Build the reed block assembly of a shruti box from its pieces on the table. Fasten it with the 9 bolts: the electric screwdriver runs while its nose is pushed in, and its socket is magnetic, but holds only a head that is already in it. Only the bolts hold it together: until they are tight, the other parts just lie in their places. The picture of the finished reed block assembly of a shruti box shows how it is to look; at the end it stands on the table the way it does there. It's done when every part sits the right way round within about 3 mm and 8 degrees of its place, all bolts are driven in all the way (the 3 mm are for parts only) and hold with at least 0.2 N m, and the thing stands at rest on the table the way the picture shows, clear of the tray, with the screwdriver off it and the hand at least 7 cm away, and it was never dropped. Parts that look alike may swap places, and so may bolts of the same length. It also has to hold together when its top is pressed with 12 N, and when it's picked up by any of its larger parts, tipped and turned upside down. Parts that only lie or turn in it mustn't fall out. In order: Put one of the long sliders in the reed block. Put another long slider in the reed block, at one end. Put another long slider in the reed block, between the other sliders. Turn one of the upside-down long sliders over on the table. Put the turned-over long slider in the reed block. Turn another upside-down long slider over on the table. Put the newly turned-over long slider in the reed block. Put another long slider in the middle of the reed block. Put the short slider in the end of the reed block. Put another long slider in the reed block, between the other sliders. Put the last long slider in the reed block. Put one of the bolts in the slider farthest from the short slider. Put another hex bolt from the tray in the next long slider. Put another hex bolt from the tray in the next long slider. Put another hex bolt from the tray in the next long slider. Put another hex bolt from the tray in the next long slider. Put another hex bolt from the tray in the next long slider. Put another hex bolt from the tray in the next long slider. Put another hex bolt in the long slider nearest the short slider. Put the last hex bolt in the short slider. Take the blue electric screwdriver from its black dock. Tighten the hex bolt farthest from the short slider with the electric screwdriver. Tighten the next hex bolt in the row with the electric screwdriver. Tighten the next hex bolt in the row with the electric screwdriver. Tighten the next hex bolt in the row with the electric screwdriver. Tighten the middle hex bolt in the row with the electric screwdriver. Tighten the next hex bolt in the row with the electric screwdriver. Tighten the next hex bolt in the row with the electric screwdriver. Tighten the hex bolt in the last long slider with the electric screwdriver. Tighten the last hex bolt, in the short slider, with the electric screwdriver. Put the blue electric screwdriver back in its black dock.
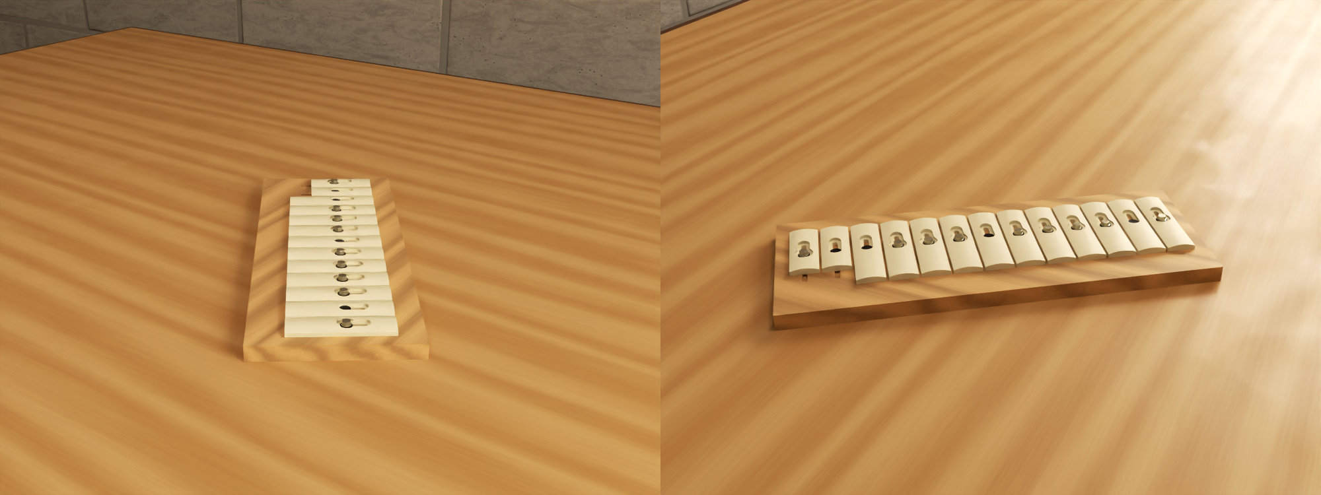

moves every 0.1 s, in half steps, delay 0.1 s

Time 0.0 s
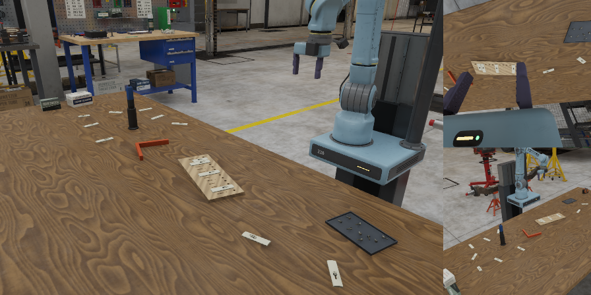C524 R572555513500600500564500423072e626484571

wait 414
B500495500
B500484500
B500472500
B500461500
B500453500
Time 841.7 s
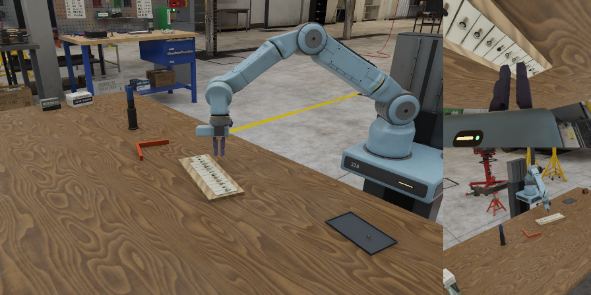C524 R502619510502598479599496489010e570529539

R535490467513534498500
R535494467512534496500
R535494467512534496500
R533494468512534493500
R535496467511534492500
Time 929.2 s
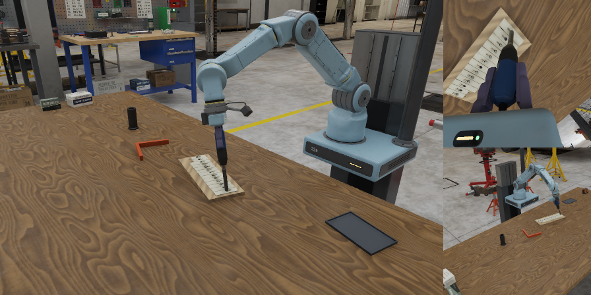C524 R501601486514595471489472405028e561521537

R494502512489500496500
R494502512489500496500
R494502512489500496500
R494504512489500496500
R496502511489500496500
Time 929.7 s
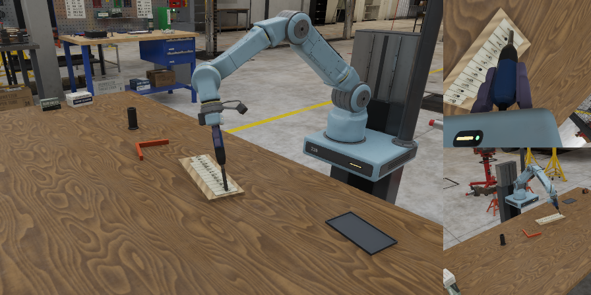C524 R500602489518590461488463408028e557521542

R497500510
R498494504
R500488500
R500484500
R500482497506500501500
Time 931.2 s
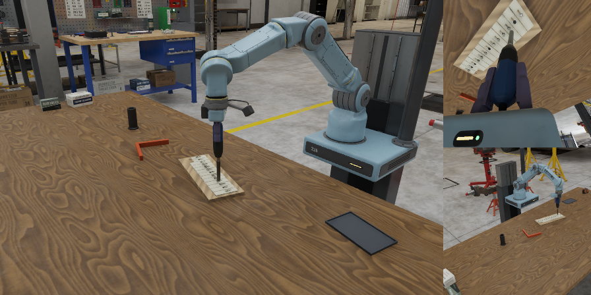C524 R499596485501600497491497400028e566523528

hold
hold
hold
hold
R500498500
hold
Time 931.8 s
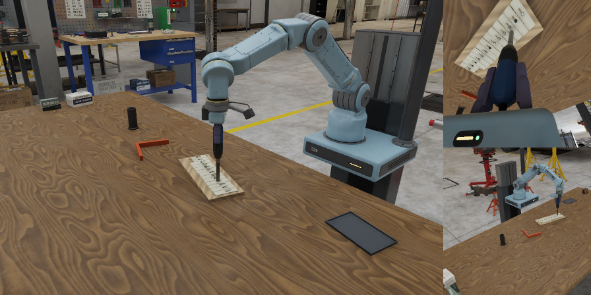C524 R499596485500600499491499400028e566524526

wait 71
R503502500
R508504501
R510504500
R510504500
R506502501502500499500
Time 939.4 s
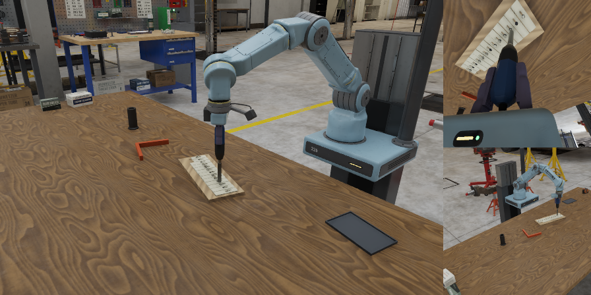C524 R501598485500600499491499400028e567523526

hold
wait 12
R500500500
R500504500
R500506500
R502504499503500500500
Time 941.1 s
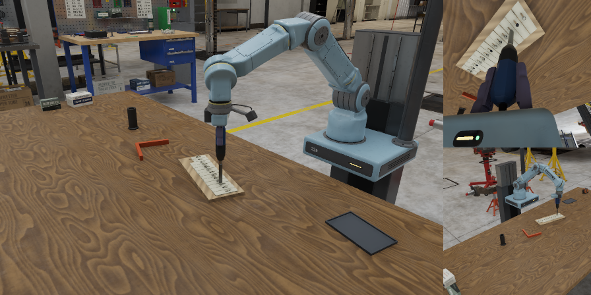C524 R501598485501600500491500400028e567523526

hold
hold
R501502502
hold
hold
hold
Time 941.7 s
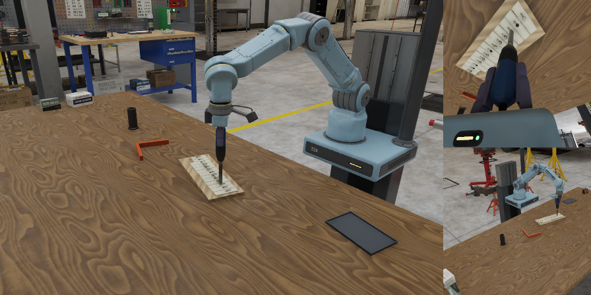C524 R501599485500600501491501400028e567523525

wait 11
R501500502
R501496502
R501496502502496499500
R500496500500490500500
R502496499500484500500
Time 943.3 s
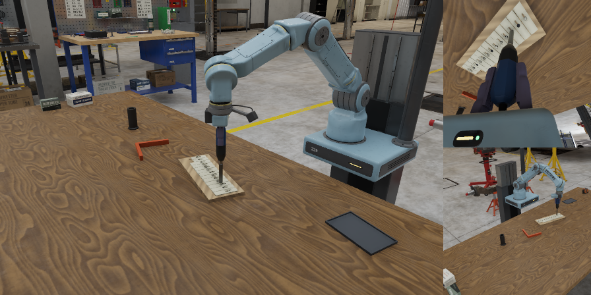C524 R502599485500600501494501400028e567523526

R503496500500480500500
R503498500498476501500
R501498502497472500500
R503496500499474498500
R503496500500480500500
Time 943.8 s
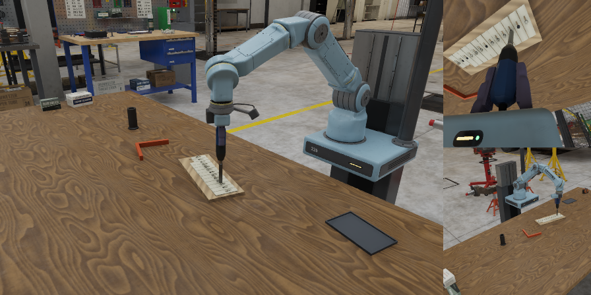C524 R502598485500600500515500401028e567522527

R502498499500486500500
R500500500500490500500
hold
hold
hold
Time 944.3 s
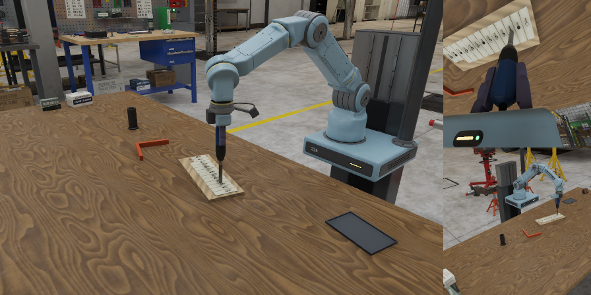C524 R502598485500600500525500403028e566522528

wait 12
R500502500
R500504500
R503504500503500500500
hold
hold
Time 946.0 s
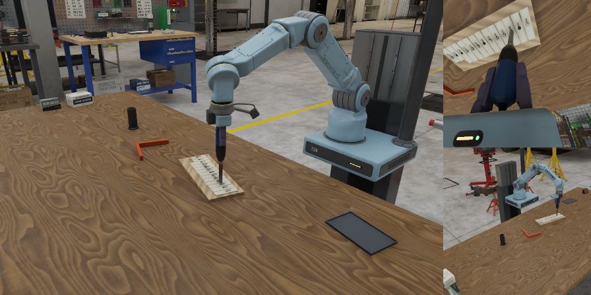C524 R503599485500600501525501403028e567522528

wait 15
R500504500
R500506500
R500508500
R500510500
R500510500
R500510500
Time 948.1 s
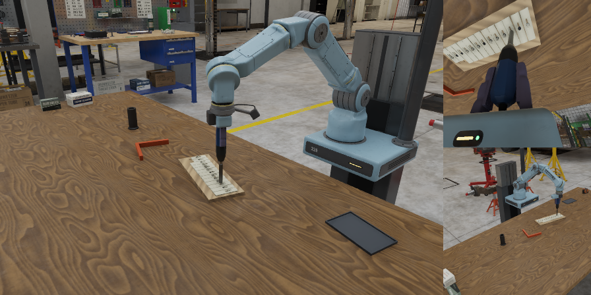C524 R503599485500600501525501403028e567522528

R502510499
hold
R500510497
hold
hold
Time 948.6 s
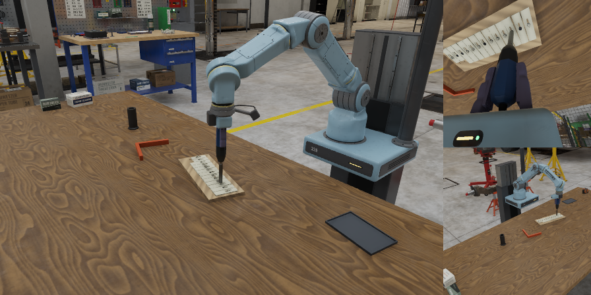C524 R503600485500600502525502403028e567522527

hold
hold
R500510500
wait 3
R500512497
hold
hold
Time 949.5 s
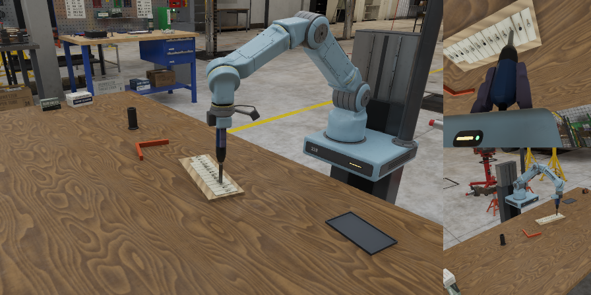C524 R503600485500600502525502403028e567522527

hold
hold
hold
R500514500
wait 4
R500516497
hold
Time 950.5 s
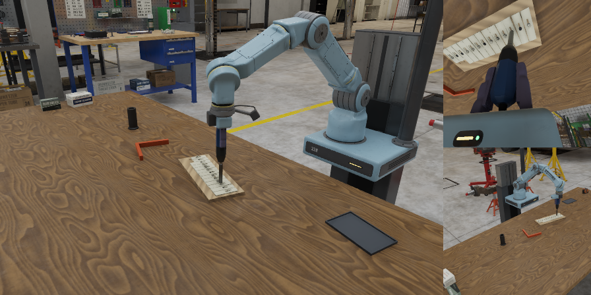C524 R503600485500600502525502403028e567522527

hold
hold
hold
hold
R500518500
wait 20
R499514498
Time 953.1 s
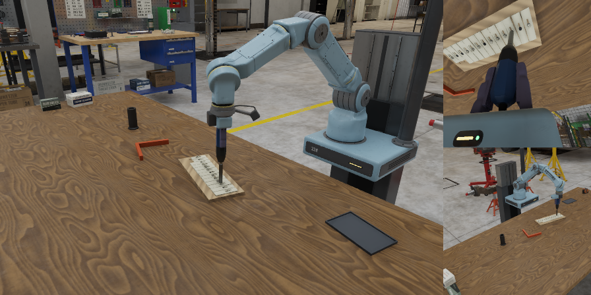C524 R503600485499600502525502403028e567522527

R499508498
R499502498
R502496499
R502494499
R502492499
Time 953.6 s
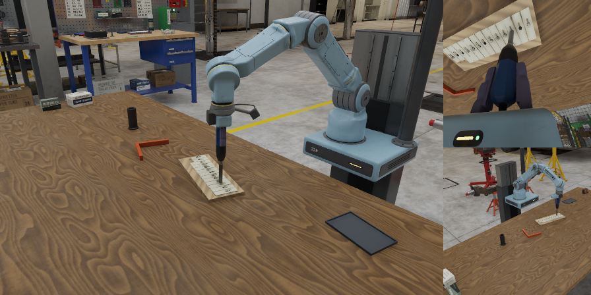C524 R503599485500600502525502403028e567522528

R499488498
R497486500500504500500
R496492501500510500500
R496496501500516500500
R493498500500522500500
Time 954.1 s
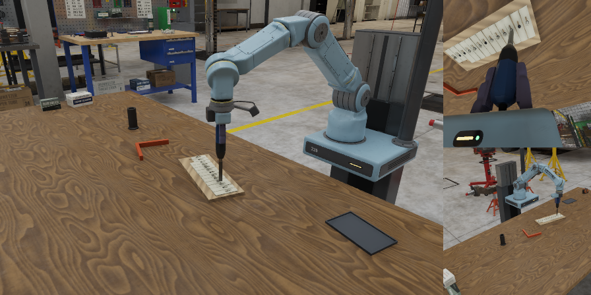C524 R502597485500600501520501402028e567522528

R489498498498530501500
R489498498498530501500
R492498499500526500500
R494498499500520500500
R494498499500514500500
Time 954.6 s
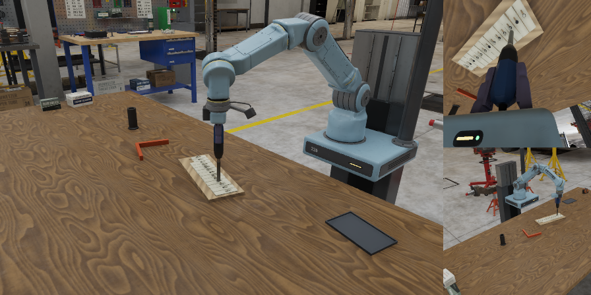C524 R500597485500600500496500400028e566523526

hold
R498500501500502500500
hold
hold
hold
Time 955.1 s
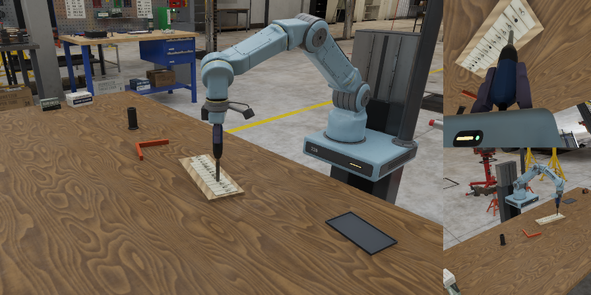C524 R499597485500600500491500400028e566524526

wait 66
R504500502
R508504504
R511506504
R510504503
R507500502
hold
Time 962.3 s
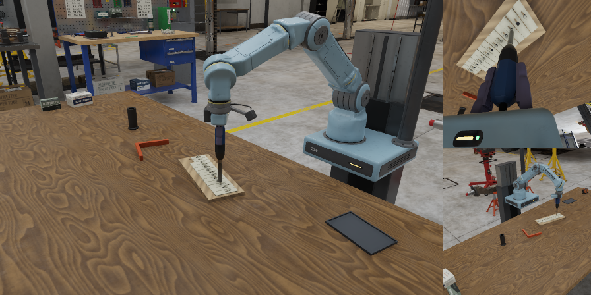C524 R501598485500600500491500400028e567523526

R500500500
hold
hold
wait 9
R500500500
R500504500
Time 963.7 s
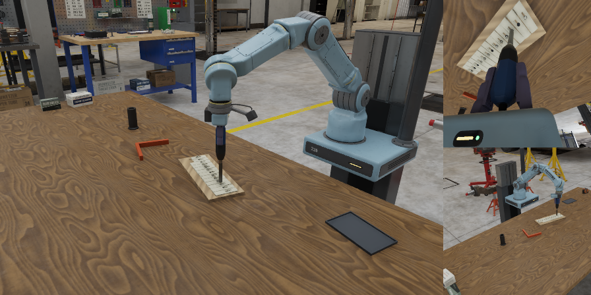C524 R501598486500600500491500400028e567522526

R500506500
R499502498500500497500
R498502497
hold
hold
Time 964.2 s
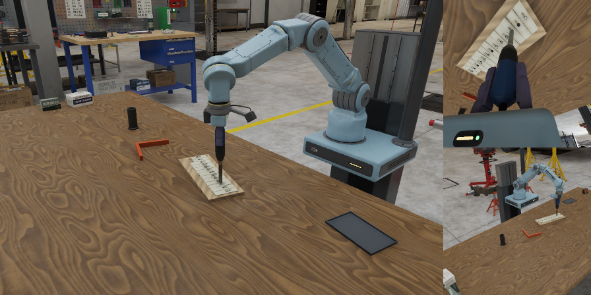C524 R501599485501600501491501400028e566524526

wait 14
R500500500
R500502500
R500504500
R500506500
R500508500
R500510500
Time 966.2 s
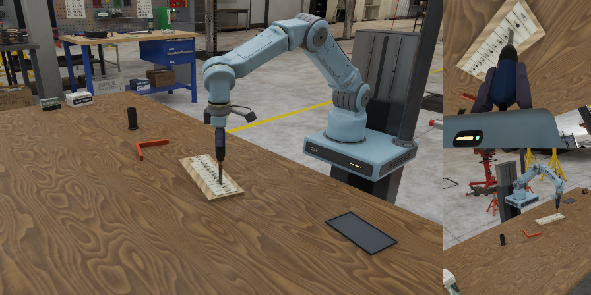C524 R501599485502600500491500400028e566524526

hold
R500508500
R500508500
R500510500
hold
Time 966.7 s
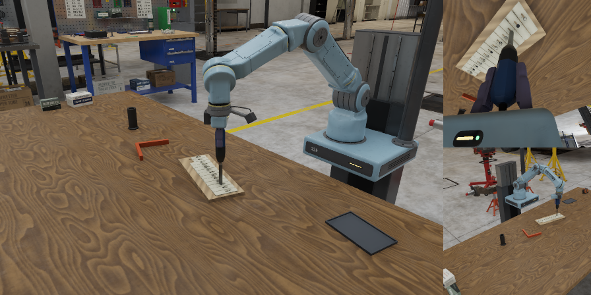C524 R501600485501600500491500400028e566524526

hold
hold
hold
hold
R500510500
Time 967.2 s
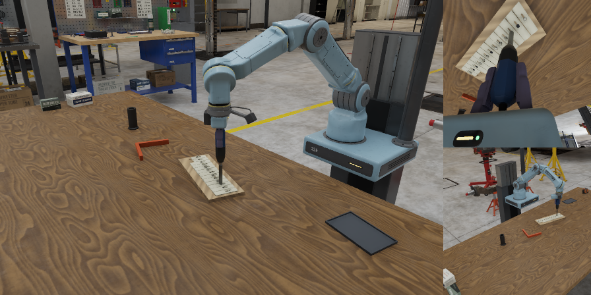C524 R501600485501600500491500400028e566524526

hold
hold
hold
hold
R500510500
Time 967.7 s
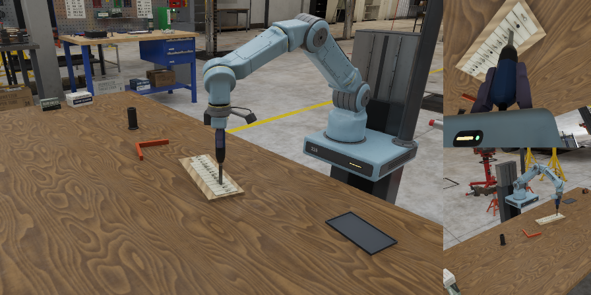C524 R501600485501600500491500400028e566524526

hold
hold
hold
R500510500
hold
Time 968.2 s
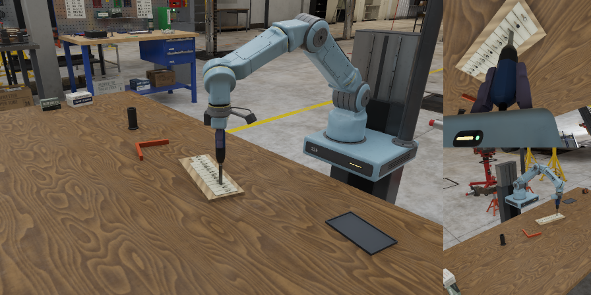C524 R501600485501600500491500400028e566524526

hold
hold
R500510500
hold
hold
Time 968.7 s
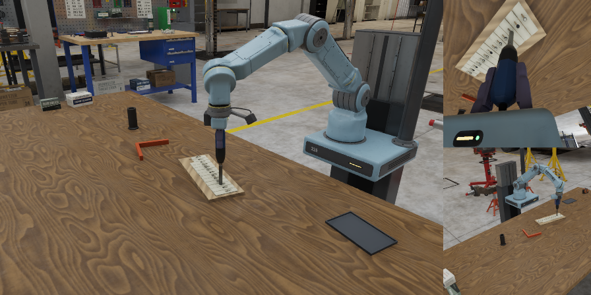C524 R501601485501600500491500400028e566524526

R500510500
hold
hold
R500510500
hold
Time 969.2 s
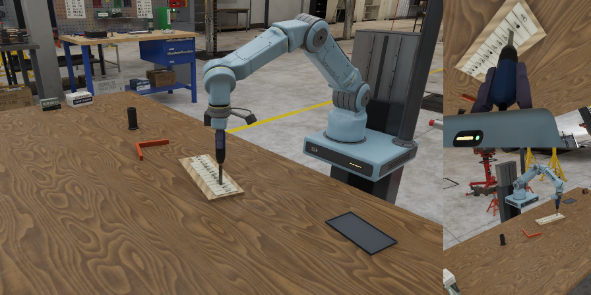C524 R501601485501600500491500400028e566524526

hold
hold
hold
hold
hold
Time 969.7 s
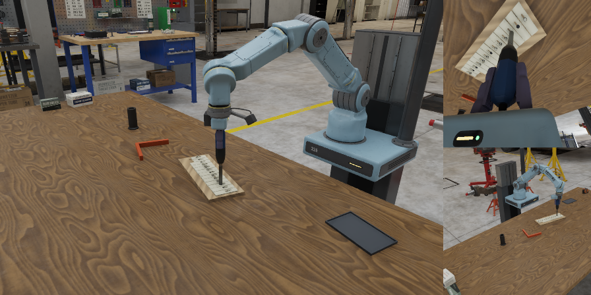C524 R501601485501600500491500400028e566524526

hold
hold
hold
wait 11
R500508500
R501504502
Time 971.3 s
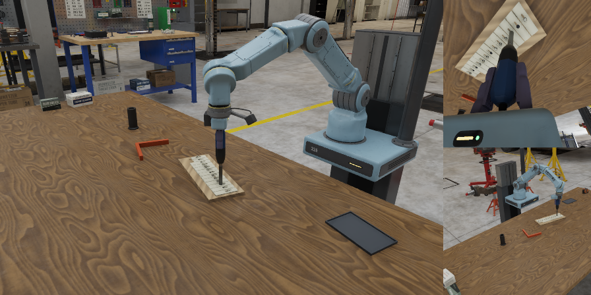C524 R501601485501600500491501400028e566524525

R501502502
R501502502500500503500
R503500500
R501498502
R498500504496500498500
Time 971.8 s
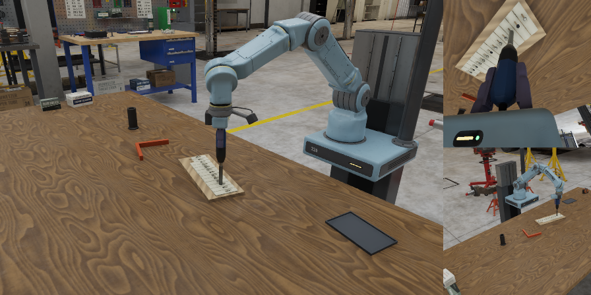C524 R502600485500600500491500400028e567523526

R496500511492500496500
R494500512489500496500
R494500512489500496500
R496500511492500496500
R494500512489500496500
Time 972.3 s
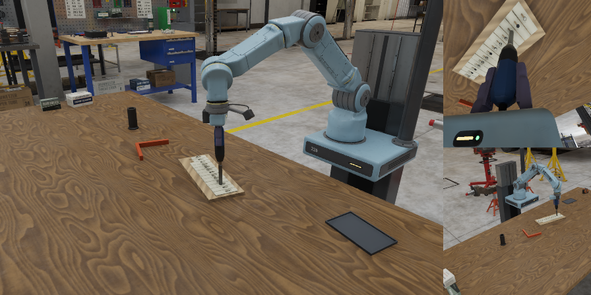C524 R500600488504600492491492401028e565522530

R495500514489502496500
R494500512489500496500
R494500512489500496500
R492502513489500496500
R495502514489500496500
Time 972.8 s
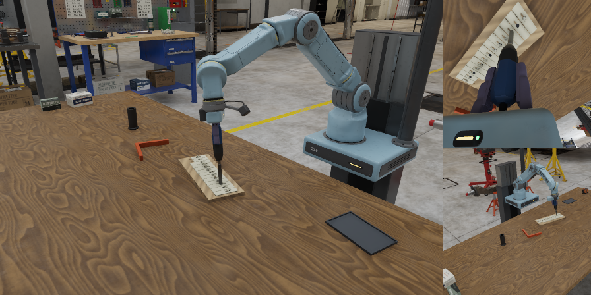C524 R499600491509598482490482402028e562520536

R494502512489500496500
R494502512489500496500
R494502512489500496500
R495502514489500496500
R494502512489500496500
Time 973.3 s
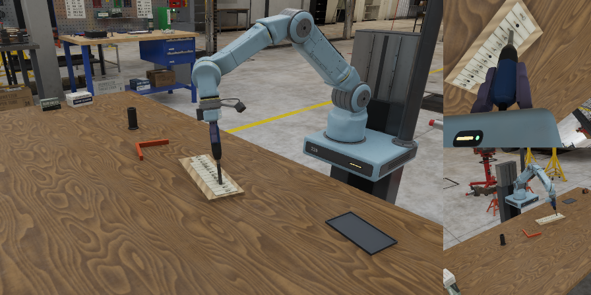C524 R497601495513595472490473404028e558520542

R492504513489500496500
R494504512489500496500
R494504512489502496500
R496504511489500496500
R496504511489500496500
